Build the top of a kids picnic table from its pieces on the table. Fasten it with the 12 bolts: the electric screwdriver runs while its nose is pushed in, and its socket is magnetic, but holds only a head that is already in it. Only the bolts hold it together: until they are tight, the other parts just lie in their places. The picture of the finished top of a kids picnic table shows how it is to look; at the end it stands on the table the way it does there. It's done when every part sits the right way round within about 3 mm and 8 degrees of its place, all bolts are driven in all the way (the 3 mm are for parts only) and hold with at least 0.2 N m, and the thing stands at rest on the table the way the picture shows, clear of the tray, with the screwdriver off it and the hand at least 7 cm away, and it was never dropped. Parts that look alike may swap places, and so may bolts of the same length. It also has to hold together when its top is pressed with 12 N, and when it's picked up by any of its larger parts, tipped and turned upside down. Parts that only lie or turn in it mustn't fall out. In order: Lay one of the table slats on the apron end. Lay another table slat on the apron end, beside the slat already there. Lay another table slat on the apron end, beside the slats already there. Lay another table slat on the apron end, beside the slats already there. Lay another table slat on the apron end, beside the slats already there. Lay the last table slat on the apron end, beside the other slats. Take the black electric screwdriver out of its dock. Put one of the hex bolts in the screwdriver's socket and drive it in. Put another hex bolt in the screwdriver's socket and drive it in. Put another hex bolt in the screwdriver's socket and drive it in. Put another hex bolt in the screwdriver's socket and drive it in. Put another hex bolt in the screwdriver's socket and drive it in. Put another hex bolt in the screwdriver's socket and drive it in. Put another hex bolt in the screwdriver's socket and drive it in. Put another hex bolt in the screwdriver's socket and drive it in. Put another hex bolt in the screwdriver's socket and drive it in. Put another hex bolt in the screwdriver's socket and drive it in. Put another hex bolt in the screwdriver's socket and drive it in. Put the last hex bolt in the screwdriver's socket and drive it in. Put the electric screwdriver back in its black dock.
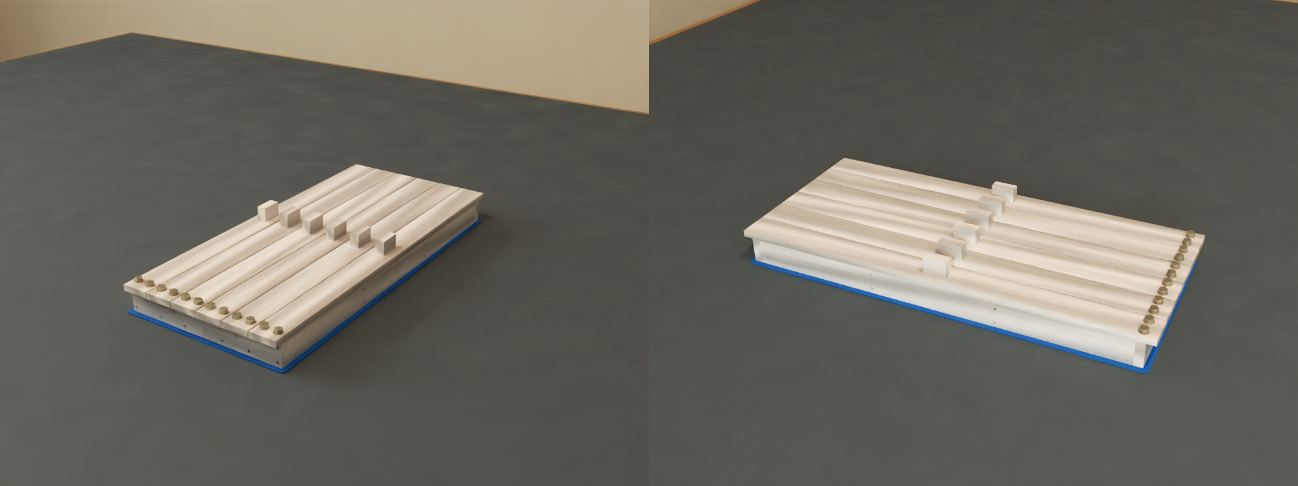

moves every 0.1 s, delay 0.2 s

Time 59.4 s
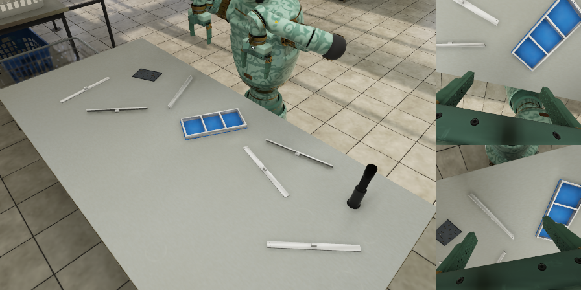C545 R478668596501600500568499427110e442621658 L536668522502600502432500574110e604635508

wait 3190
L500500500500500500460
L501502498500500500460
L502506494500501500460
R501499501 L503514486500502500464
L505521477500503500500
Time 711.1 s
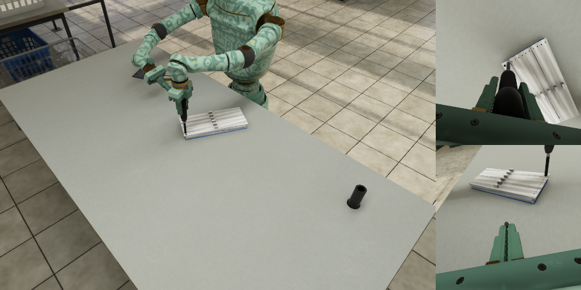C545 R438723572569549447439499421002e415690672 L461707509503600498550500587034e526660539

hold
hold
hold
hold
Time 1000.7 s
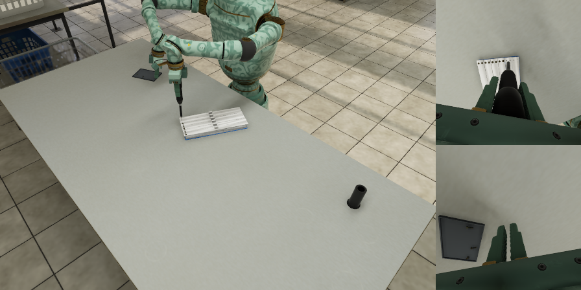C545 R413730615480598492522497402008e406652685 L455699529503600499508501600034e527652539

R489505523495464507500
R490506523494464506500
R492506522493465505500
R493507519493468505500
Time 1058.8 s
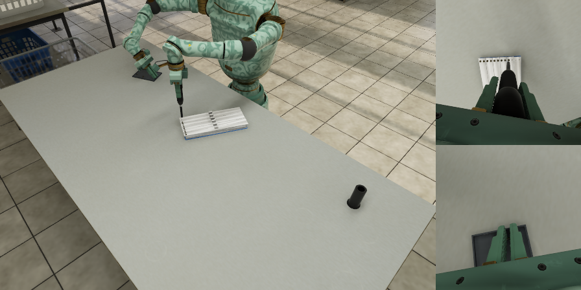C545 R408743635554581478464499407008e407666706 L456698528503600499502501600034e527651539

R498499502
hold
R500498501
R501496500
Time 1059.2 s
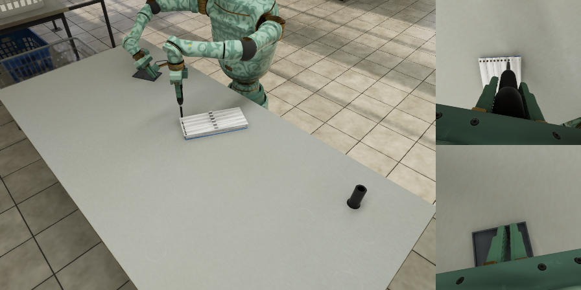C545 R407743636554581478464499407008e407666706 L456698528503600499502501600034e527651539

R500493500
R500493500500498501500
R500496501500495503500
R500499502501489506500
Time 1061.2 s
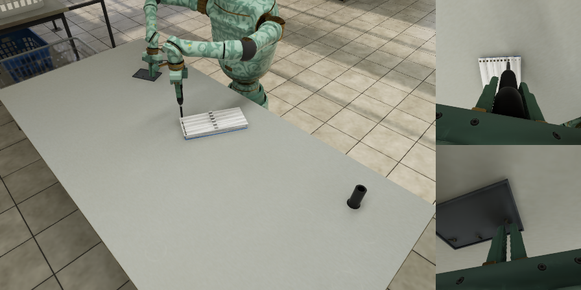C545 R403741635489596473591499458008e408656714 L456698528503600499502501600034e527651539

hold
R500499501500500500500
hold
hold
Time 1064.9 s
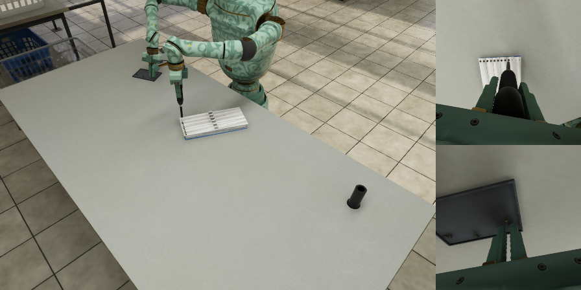C545 R403742635489594468594499465008e409657718 L456698528503600499502501600034e527651539

R502503500500490500500
R500503500
R500502500
R501501500
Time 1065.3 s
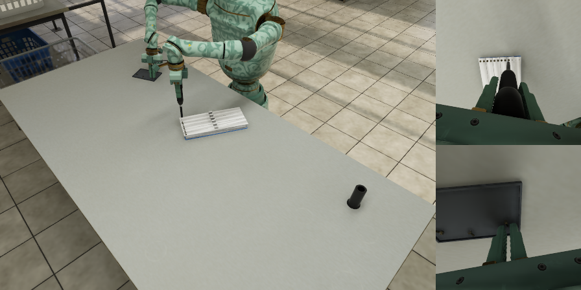C545 R403743634494594467598499480008e409657717 L456698528503600499502501600034e527651539

hold
R501500501499500500503
R500500501499500500503
hold
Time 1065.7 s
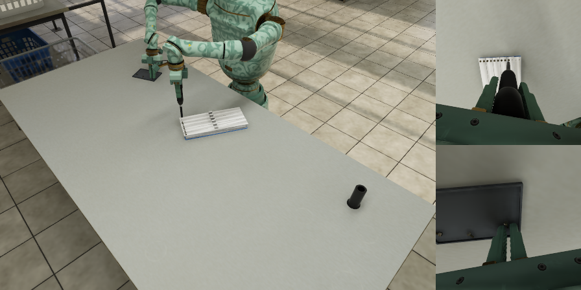C545 R403744634494594467598499480008e409657717 L456698528503600499502501600034e527651539

R500500500500500500496
hold
hold
R501499501500500500495
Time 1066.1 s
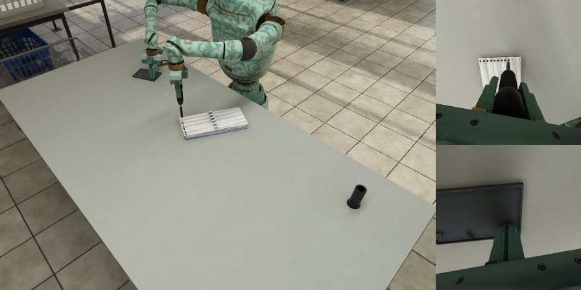C545 R403744634495594467598499480003e409657717 L456698528503600499502501600034e527651539

hold
hold
R500500500
hold
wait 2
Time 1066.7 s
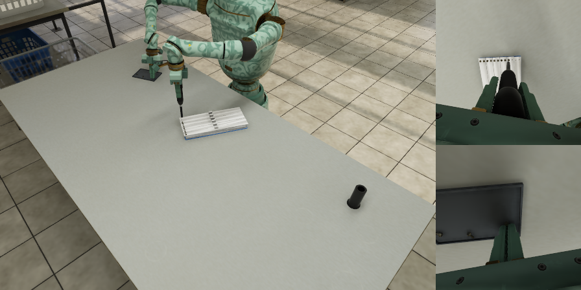C545 R403744634495594467598498480002e409657717 L456698528503600499502501600034e527651539

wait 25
R501499500
R501497500
R500493500
R501487499501501500500e500491499
R502482498502503500500
R504482495505507499500
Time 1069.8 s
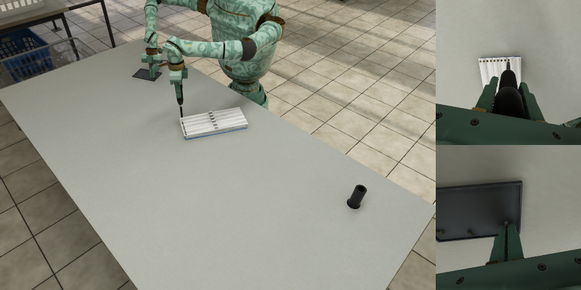C545 R403742634495594467598498480002e409657718 L456698528503600499502501600034e527651539

R507484490508512497500
R510488484512519494500
R513493479515524492500
R516496477517526491500
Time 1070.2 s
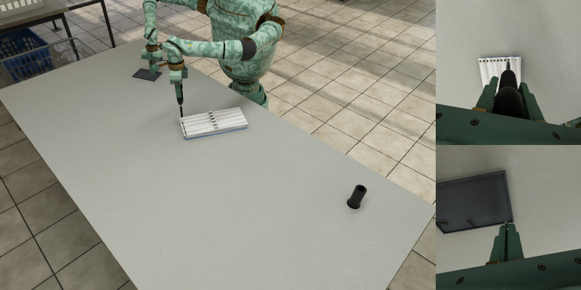C545 R406735630494598479592497462002e407651708 L456698528503600499502501600034e527651539

R518496476516526490500
R518496475514527488500
R519495473513529485500
R520494472512528484500
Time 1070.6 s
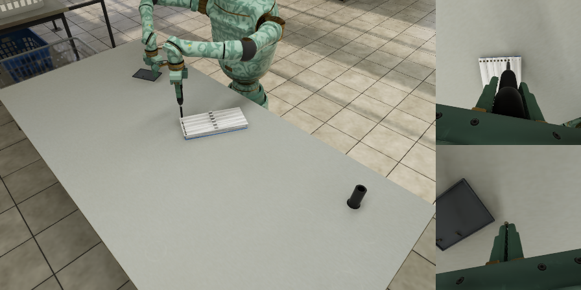C545 R413733620507600503570497428002e407649685 L456698528503600499502501600034e527651539

R520494472510527484500
R520494470507528482500
R519495469505528481500
R519494468504528481500
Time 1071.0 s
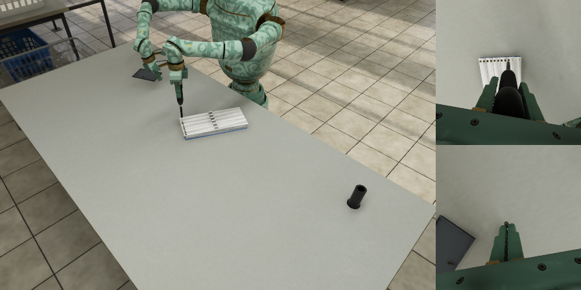C545 R420731609530595511539498408002e409652672 L456698528503600499502501600034e527651539

R519494468502528481500
R519493467499528481500
R519492466497529480500
R517492466495529480500
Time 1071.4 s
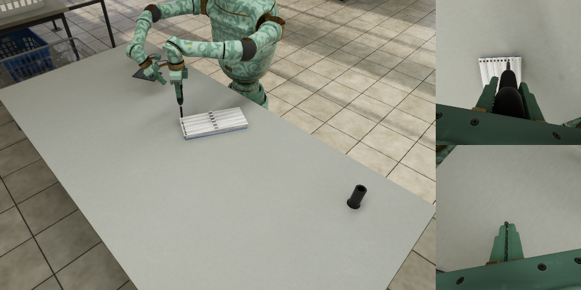C545 R428729595558581497498498400002e412661664 L456698528503600499502501600034e527651539

R514493467494528482500e498522513
R512493469493525484500
R511493473492522487500
R507494481494517491500
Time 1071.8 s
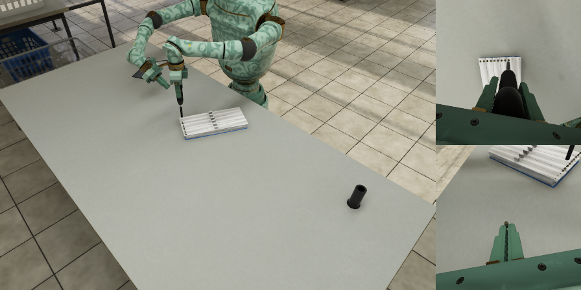C545 R435726580571562466458499409002e412671666 L456698528503600499502501600034e527651539

R504496489496511494500
R501498496
hold
hold
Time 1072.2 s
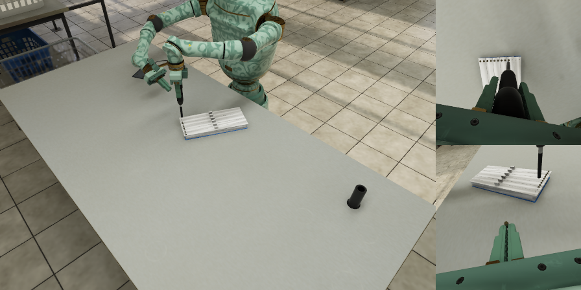C545 R438724573569549448440500420002e412678670 L456698528503600499502501600034e527651539

hold
hold
R501499501500501500500
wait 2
R500500500
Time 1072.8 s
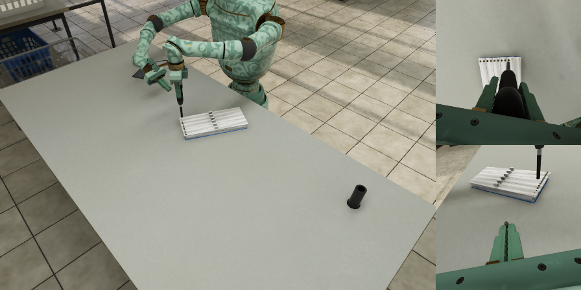C545 R438723573569549447439500421002e411678671 L456698528503600499502501600034e527651539

hold
hold
hold
hold
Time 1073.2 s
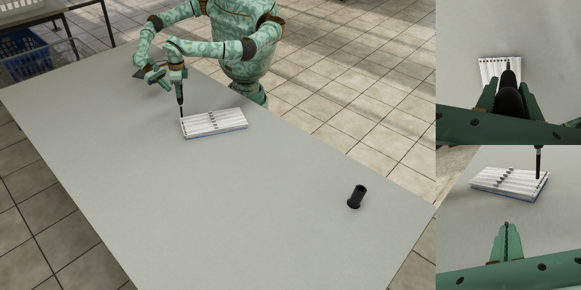C545 R438724572569549447439500421002e412678671 L456698528503600499502501600034e527651539

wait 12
L500497501
L499495503
L498491508500502500500
L495486517500505500500
L491483527501508500500
L487483537501510500500
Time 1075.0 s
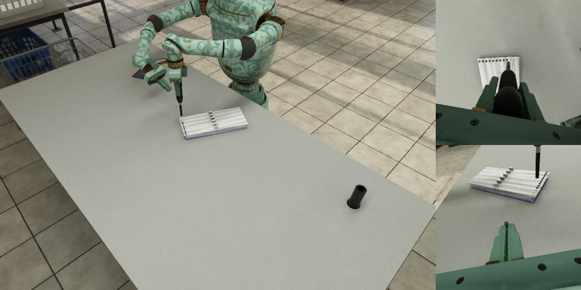C545 R438724572569549447439500421002e412678671 L455696530503600499504501600034e527650539

L485484542500511500500
L484483544500512500500
L484482543500513500500
L486483542500513500500
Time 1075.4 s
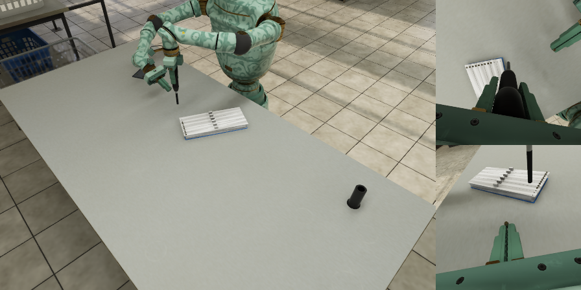C545 R438724572569549447439500421002e412678671 L449690546503600499519501598034e522646543

L486484541500512501500
L486485539500511501500
L487489534500510500500
L490494526500507500500
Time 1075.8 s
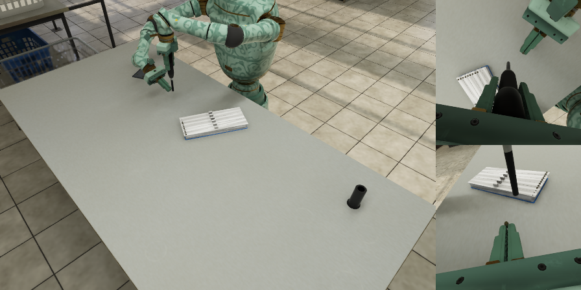C545 R438724572569549447439500421002e412678671 L443683563502600498537501593034e514642550

L494500517500505500500
L497503508
L499503503
hold
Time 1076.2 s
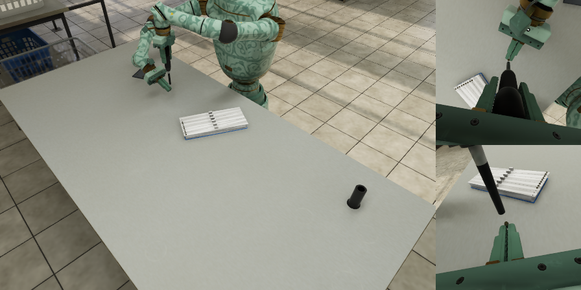C545 R438724573569549447439500421002e412678671 L439682573503600498546501589034e509640556

hold
hold
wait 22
L501500500
L500503500
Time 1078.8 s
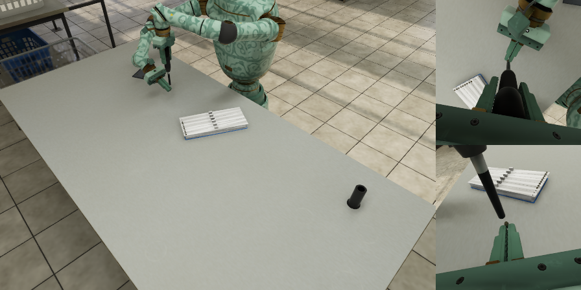C545 R438724573569549447439500421002e412678671 L439683573503600498546501589034e508641557

L500506500
L500506500
R501498501 L500504500
L500502501
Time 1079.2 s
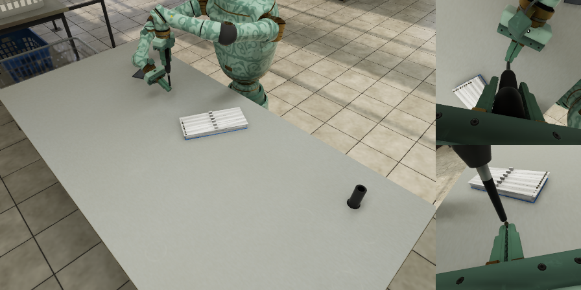C545 R438724573569549447439500421002e412678671 L439685573503600498546501589034e508642556

L501501501
L501501501
hold
L500500501
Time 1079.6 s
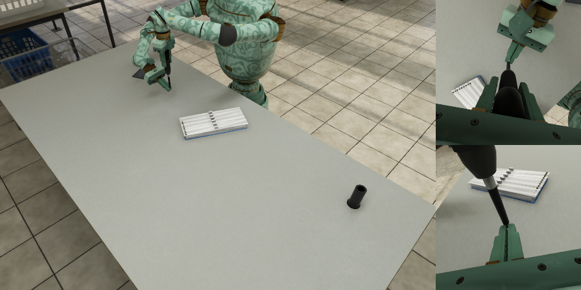C545 R438723573569549447439500421002e411678671 L439686573503600498546501589034e508644556

L500500501
L501500501
L501500501
hold
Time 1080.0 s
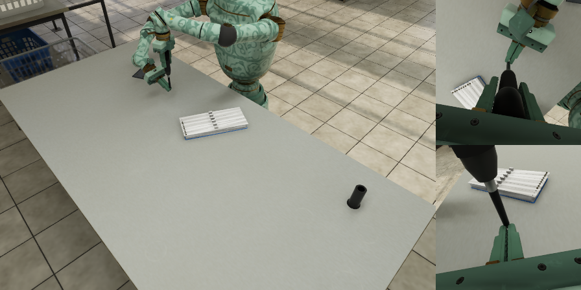C545 R438723573569549447439500421002e411678671 L438687573503600498546501589034e508644556

hold
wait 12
R500499500
hold
hold
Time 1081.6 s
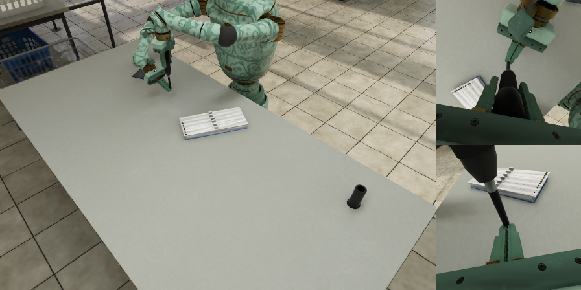C545 R438724573569550447439500421002e412678671 L439687573503600497546501589034e508644556

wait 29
R501499500500500500514
R501499500500500500507
hold
hold
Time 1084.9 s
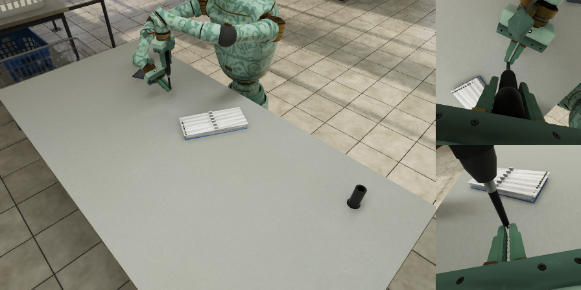C545 R438723572569549447439500421016e412678671 L439688573503600498546501589034e508644556

hold
R499498502 L501497500
R497497504 L501495500
R492496509500501501500 L502494497
R486496515501502502492 L504495493
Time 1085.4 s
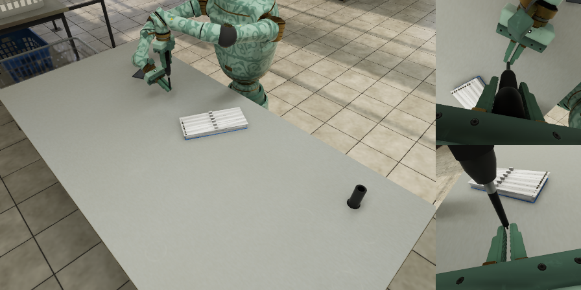C545 R438723573569549447439500421008e411678672 L439687573503600498546501589034e508644556

R480498523502503503500 L508498483
R476501529503505504500 L512502472
R473505535504507505500 L515505463
R470507540505508506500e493487538 L516507459
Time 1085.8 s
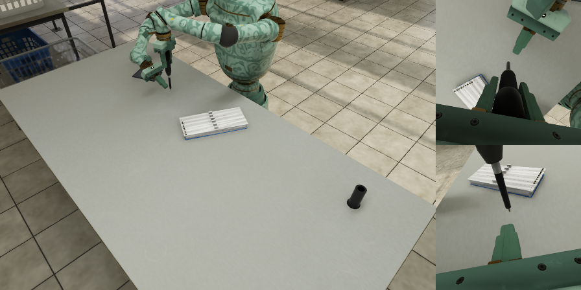C545 R432722579566552445437499423000e409676678 L440686569503600498546501589034e510644554

R469508542506508506500 L517509459
R468508542507508506500 L517511459
R469510543507509506500 L517512459
R470510543507509505500 L517511460
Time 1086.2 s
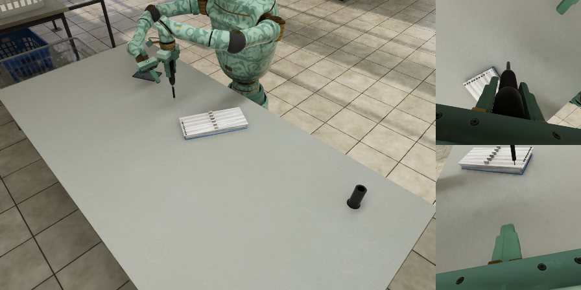C545 R418726597553562442427499432000e406670698 L447690550502600498546501589034e519649544

R471509544507509505500 L516512466
R470509543507508505500 L513513473
R469510543507508505500 L508513483
R470511542508508505500 L504511492
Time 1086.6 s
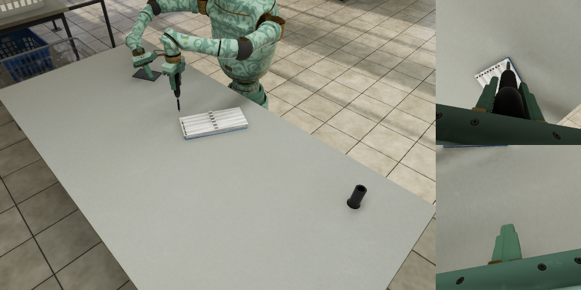C545 R406730613541571442419499441000e407668709 L453696536503600498546501589034e524653540

R475510537507507504500 L501508498
R482510528505506503500e504495513 L500504500
R488511519504504502500 Le499505499
R493512511502502502500
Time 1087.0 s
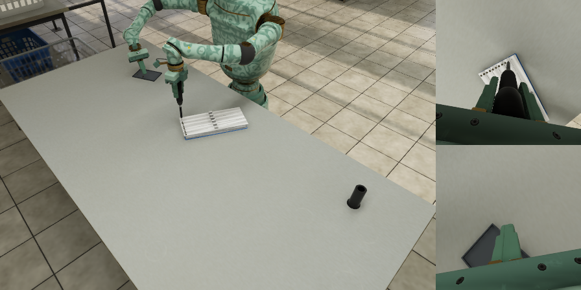C545 R394734631530579446413499451000e410666720 L455701531503600498546501589034e526656539

R497511505501501501500
R499506501
R501504500
R500504500
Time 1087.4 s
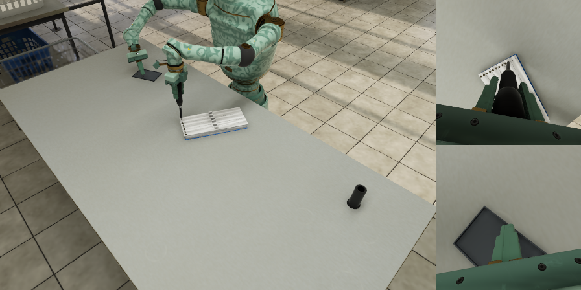C545 R390739636526581447411499454000e411667722 L455702531503600498546501589034e526658539

R500504501
R501504501 L501499501
R501502501
hold
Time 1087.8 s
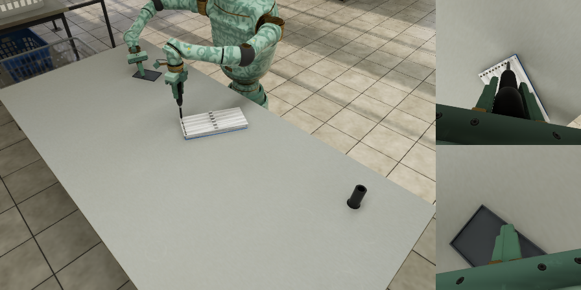C545 R390742636526581448411499454000e410668722 L455702531503600498546501589034e526658539

R500499502
R499499503
R499500503
R499500503
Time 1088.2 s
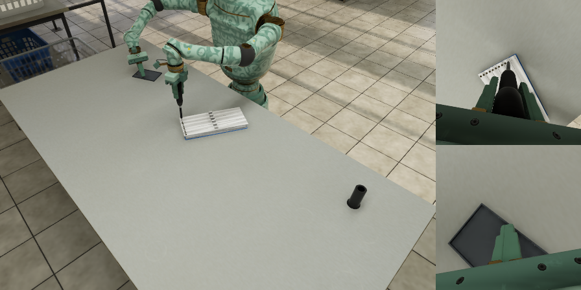C545 R390742637526581448411499454000e410668722 L455702531503600498546501589034e526658539

R499500504
R499499504
R499499504
R499499504
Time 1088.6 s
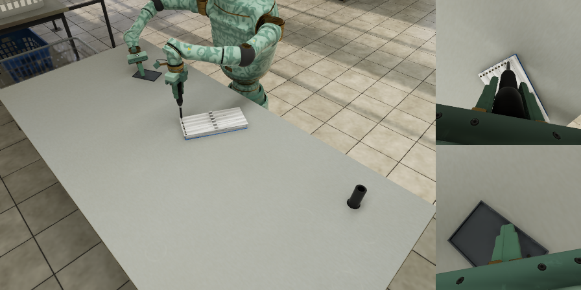C545 R389742638526581448411499454000e411668723 L455702531503600498546501589034e526658539

R499500504
R499500504
R499499503
R500498501
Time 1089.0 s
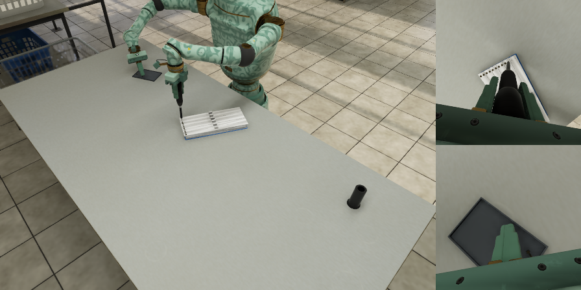C545 R389742639526581448411499454000e411668723 L455702531503600498546501589034e526658539

R500496500
R500494500500500500514
R500495500501503500509e500494501
R500498500502508500500
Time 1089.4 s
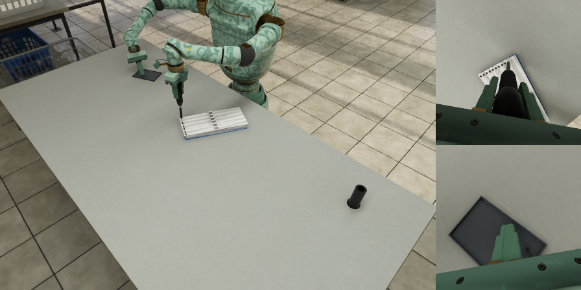C545 R388742640526581448411499454000e411667724 L455702531503600498546501589034e526658539

R499500500504515501500
R497501501507523502500
R497500501509529502500
R497500501509533501500
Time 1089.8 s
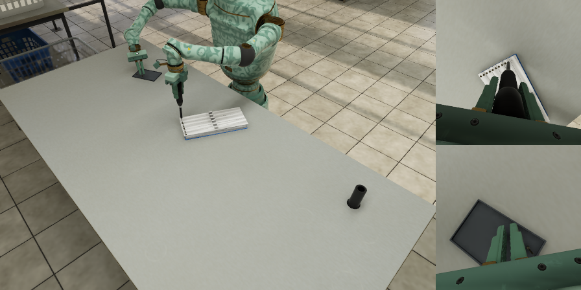C545 R388741640519583448406500465008e412666725 L455702531503600498546501589034e526658539

R497500502509534500500
R497500502509534499500
R497499502510534498500
R498500503510535497500
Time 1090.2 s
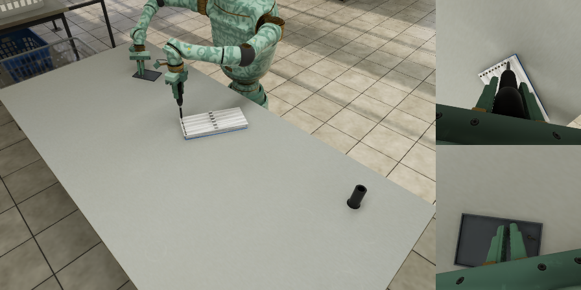C545 R386742640496590456400500510008e412663727 L455702531503600498546501589034e526658539

R499500503509536495500e493494480
R500499503508536494500
R501499503508536493500
R501500503507536492500
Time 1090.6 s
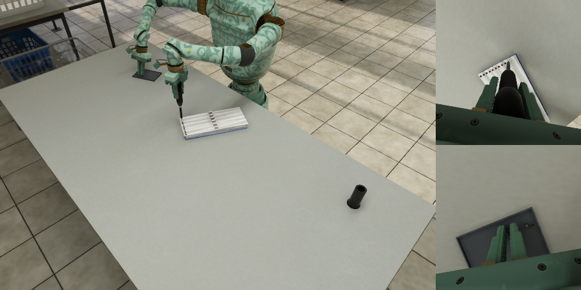C545 R385742642483595475418501557008e410661721 L455702531503600498546501589034e526658539

R502500502506535491500
R503499502504535491500
R503499502503535490500
R503499501502535490500
